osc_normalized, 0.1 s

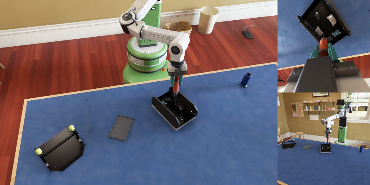R 879 -63 935, 14 4 -99, -9 -99 -6, 30. Base. Camera 1665 -425 1819, -65 13 -75, 19 98 0

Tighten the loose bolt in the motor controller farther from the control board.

[-0.030, -0.008, -0.012, 0.008, -0.059, 0.000, 1.00, 0.000, 0.000, 0.000]
